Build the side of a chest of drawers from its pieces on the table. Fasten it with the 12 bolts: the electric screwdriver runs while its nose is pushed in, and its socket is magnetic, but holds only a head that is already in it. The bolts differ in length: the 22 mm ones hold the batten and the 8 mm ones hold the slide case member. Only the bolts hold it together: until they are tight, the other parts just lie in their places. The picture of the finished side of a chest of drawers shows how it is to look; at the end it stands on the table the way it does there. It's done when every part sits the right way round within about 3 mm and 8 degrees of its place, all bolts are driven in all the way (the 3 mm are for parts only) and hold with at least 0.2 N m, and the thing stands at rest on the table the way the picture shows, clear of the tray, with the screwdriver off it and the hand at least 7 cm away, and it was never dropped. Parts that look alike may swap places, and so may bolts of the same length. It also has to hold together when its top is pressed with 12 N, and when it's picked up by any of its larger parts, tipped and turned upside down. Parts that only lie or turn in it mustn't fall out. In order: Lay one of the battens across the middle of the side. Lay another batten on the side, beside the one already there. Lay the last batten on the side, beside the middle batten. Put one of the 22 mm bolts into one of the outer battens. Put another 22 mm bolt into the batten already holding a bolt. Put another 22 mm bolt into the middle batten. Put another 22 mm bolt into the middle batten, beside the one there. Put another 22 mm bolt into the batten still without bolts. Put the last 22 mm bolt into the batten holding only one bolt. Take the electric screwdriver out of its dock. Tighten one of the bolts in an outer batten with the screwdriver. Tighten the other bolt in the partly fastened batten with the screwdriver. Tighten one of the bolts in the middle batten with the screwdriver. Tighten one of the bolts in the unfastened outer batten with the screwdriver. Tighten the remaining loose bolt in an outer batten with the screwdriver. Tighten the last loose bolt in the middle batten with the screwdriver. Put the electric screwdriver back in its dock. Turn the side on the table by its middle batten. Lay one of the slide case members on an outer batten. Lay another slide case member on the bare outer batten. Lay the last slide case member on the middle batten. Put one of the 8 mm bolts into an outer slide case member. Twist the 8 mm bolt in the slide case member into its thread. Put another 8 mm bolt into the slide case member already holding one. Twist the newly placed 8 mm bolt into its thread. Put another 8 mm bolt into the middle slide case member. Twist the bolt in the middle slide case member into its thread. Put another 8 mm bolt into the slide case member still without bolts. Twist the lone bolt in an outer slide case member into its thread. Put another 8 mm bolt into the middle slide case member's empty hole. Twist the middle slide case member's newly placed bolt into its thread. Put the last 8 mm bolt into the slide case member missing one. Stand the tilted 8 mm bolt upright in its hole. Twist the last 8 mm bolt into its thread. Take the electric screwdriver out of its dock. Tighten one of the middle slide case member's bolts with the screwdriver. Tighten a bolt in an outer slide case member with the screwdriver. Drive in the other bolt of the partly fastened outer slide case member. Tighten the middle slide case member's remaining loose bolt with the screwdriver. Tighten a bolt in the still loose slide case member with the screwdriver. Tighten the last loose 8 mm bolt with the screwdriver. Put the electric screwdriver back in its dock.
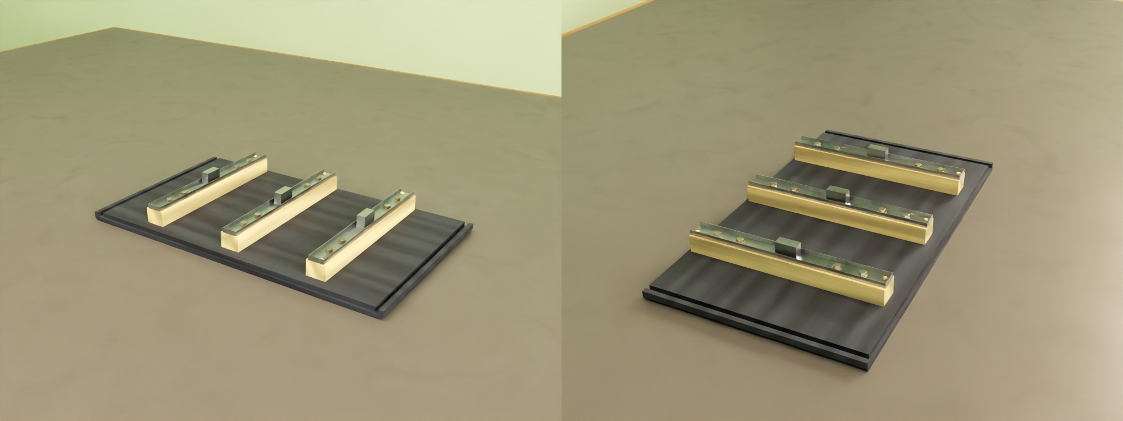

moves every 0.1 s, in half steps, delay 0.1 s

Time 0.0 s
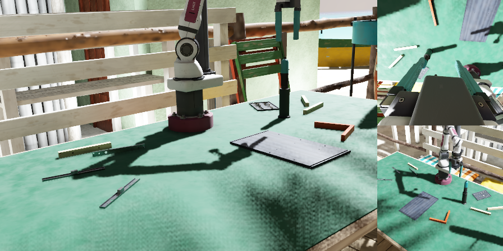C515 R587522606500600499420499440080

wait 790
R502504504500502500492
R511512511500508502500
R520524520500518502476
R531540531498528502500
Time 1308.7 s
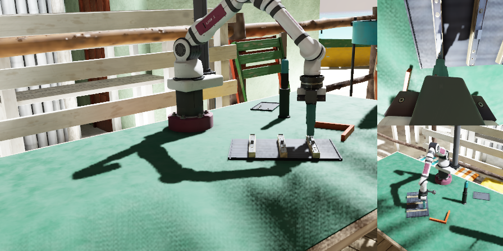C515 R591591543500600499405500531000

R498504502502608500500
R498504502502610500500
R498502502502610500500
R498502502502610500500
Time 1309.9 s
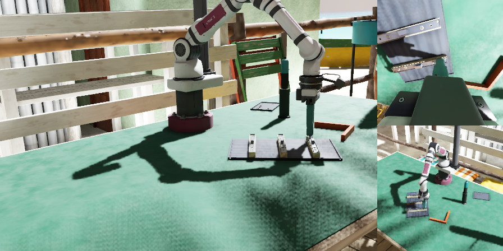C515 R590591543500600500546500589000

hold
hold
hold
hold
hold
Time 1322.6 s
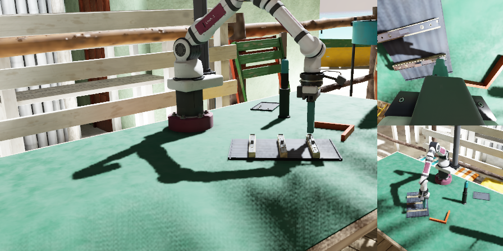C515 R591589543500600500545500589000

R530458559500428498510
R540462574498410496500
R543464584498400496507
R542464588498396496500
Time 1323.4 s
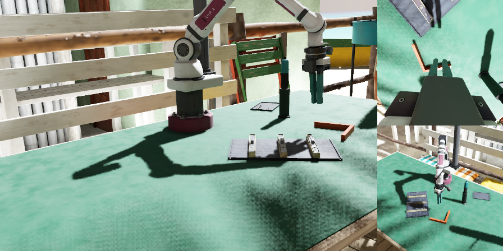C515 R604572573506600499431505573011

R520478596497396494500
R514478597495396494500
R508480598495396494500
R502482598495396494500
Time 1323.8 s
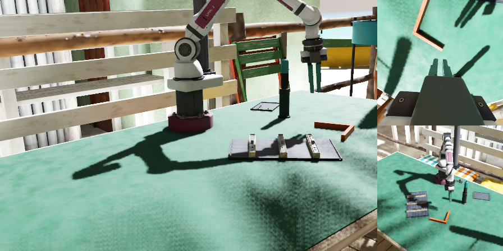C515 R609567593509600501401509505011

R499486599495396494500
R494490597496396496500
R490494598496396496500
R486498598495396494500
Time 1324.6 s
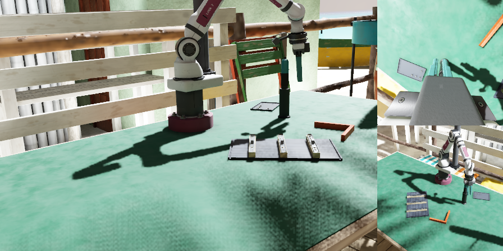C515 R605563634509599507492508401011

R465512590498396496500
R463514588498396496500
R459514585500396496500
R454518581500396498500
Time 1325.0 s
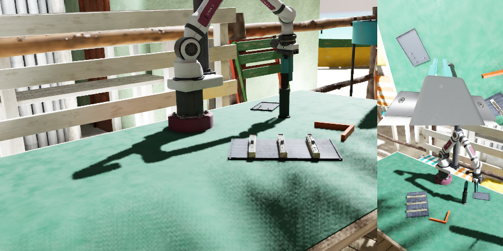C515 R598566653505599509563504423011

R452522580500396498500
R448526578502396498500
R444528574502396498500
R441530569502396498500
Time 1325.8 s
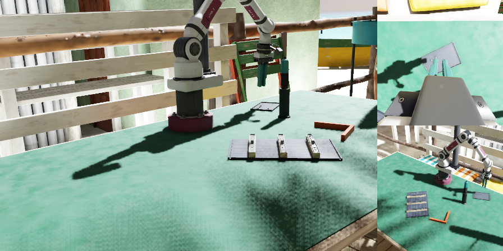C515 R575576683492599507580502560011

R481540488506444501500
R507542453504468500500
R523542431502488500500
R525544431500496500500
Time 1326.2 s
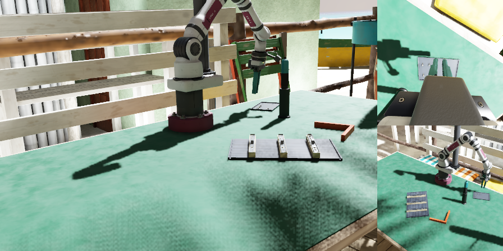C515 R570583683489599506548500588011

R519544448
R509538473
R503530492
hold
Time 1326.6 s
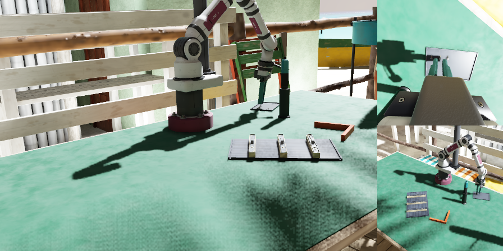C515 R574593671488599507545499589011

hold
hold
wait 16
R500502500500502500500
R502504500500506500500
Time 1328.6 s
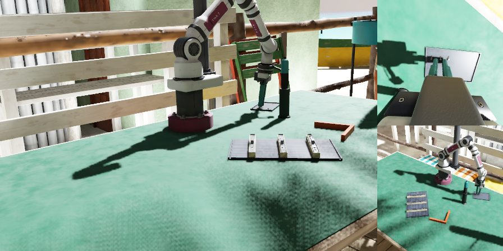C515 R574595670488599506545500589011

R502504500500508500500
R500506500500508500500
R500508498500506500500
R500508498500504500500
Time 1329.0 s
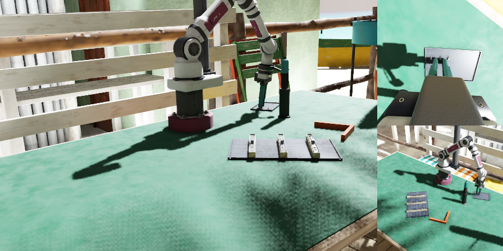C515 R575596670489599507549500587011

R500506500
R500504500
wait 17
R500504500500500500489
hold
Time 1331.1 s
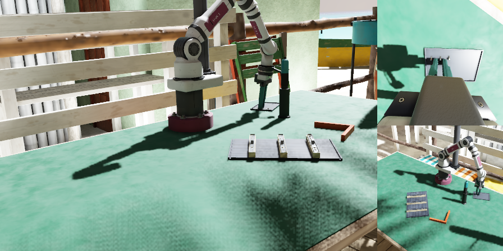C515 R575597670489599507551500586011

hold
hold
hold
hold
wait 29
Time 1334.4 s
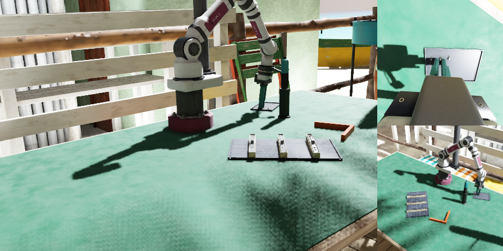C515 R575597670489599507551500586006

hold
hold
hold
hold
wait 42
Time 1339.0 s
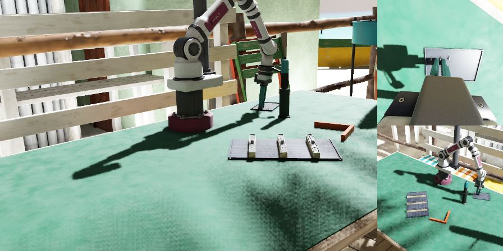C515 R575597670489599507551500586006

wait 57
R500498502
R500484502
R493466511
R482454534
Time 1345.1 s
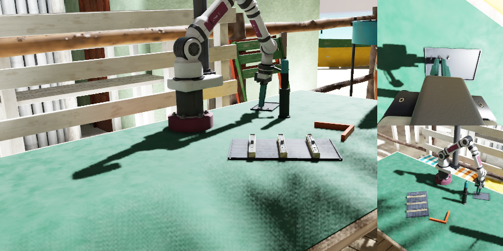C515 R574595671489599507551500586006

R474450555
R473452567500504502500
R485460562502516504500
R514470537507534505500
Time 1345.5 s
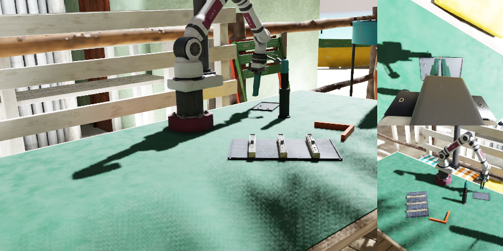C515 R570584682489599507553500585006

R545482505509552507500
R570494474509564511500
R582502455509570511500
R585506445507574513500
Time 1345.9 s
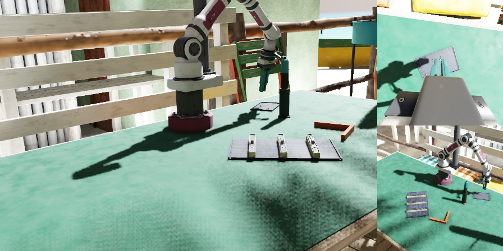C515 R580581681487598517582501557006

R584508439507574513500
R582506435509574513500
R577506431510574515500
R573504426512574517500
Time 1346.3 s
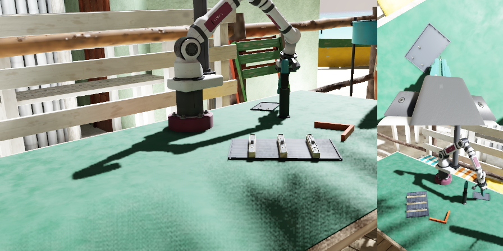C515 R597583669489595531599509506006

R568504422512572517500
R564504419514572517500
R558504417514572519500
R553506414516570520500
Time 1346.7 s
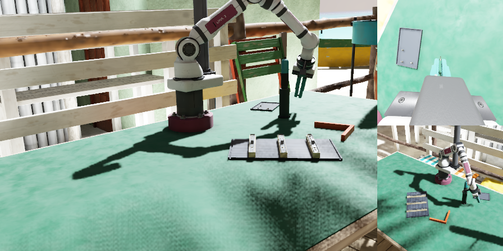C515 R610583654496590543590522462006

R547506411516570520500
R541506409518570520500
R534504408520570522500
R528502404520568522500
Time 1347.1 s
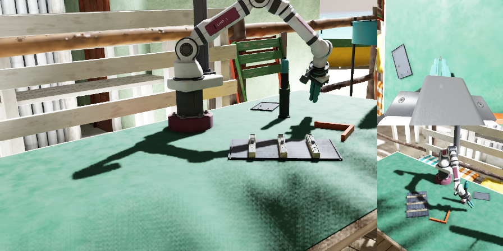C515 R621584633509583555549544425006

R522500401522566522500
R516500402524566522500
R509498400526566521500
R503498399529566523500
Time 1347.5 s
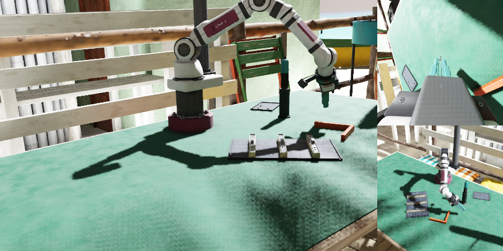C515 R625584615523576560507561421006

R497500400531564523500
R489500399530564521500
R483498399530564521500
R477500400532562521500
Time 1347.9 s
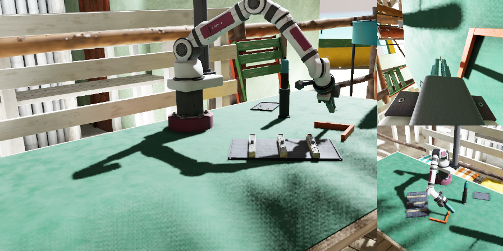C515 R625584593541567562462574444006

R471500402536562520500
R466498405538562518500
R458496406538560516500
R452496407538560516500
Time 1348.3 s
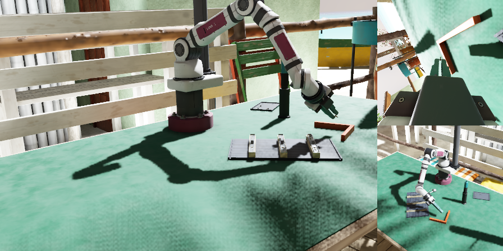C515 R618583570561558554433574496006

R446496407538560514500
R442498410539558512500
R438500414539558510500
R433502421541558510500
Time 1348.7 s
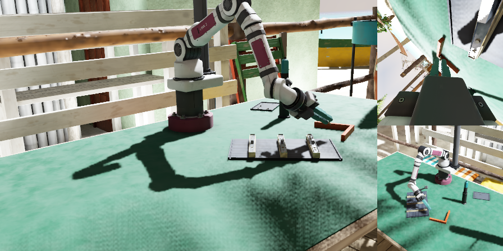C515 R608582552575551541434563541006

R430502425541558508500
R424500428541556506500
R420500430541556504500
R416502433540556500500
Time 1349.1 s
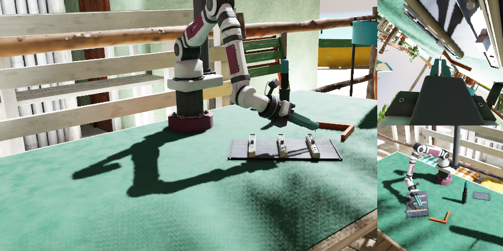C515 R590582533587545518463538585006

R415504437540556498500
R415502441540554494500
R424504448533548492500
R443514460525534493500
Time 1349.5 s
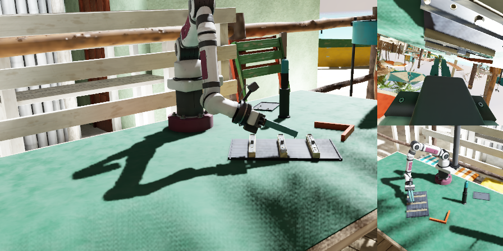C515 R574582521591541497497513599006

R463522476515520494500
R483524488506510497500
R496522496
hold
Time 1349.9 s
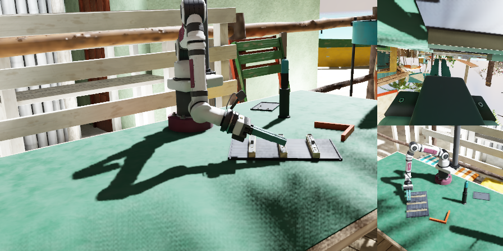C515 R565586515592538486515500599006

hold
R500500500
hold
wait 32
R498502502
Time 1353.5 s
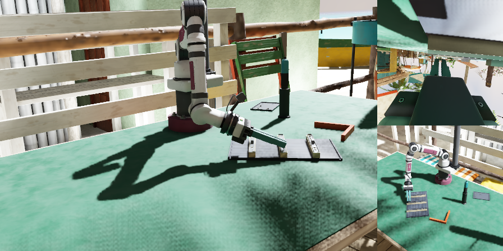C515 R565588515591538486515500599006

R498504502
R498506502
R500506502
R500504500
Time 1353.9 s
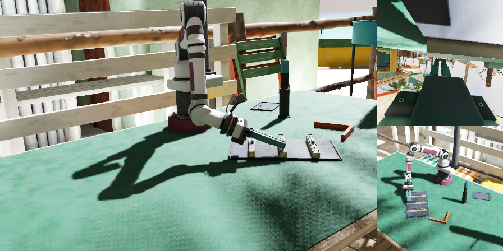C515 R565589515591538486515500599006

hold
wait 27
R500502502
R500506502
hold
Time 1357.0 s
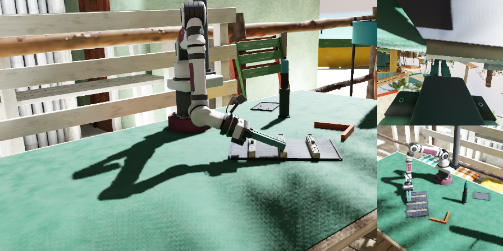C515 R565589515591538486515500599006

hold
hold
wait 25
R500500500502500502514
R500500500502500502504
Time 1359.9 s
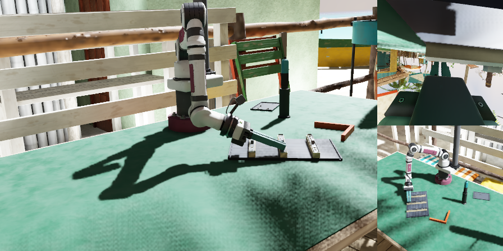C515 R565590515591538486515500599006

R500500500500500500500
hold
R500500500
hold
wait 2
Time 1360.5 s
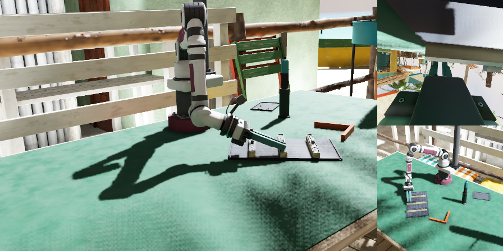C515 R565590515591538486515500599010

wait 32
R500498500
R500494500
R500490500498498500500
R500486500488492503500
R500486500475482509500
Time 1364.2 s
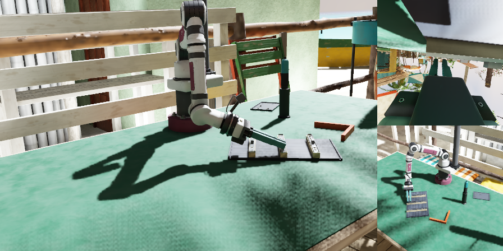C515 R565588515591538486514502599010

R500490500455466515500
R500496500437452517500
R500498500427442518500
R500500500425438516500
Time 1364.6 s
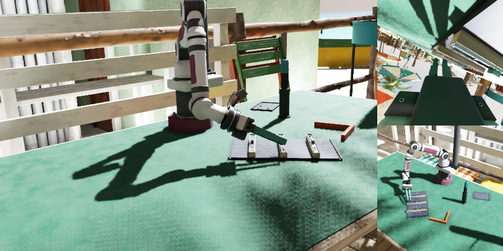C515 R565586516589545496485538591010

R500500500425436514500
R500500500425434514500
R498500500425432514500
R498502500427430512500
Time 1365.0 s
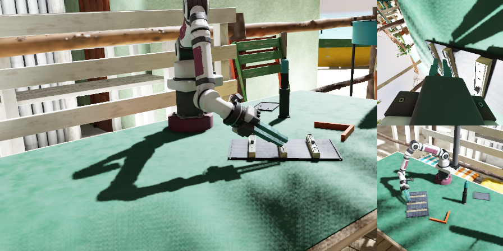C515 R565587516582556510445573540010

R500502500431430509500
R500500500433428509500
R500500500435424509500
R500502500437422509500
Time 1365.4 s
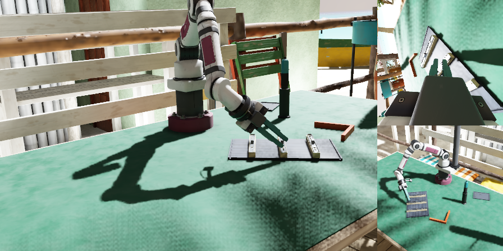C515 R564587516572567518437574477010

R500502500439420509500
R500500500441420508500
R502500500445418508500
R500502500447414508500
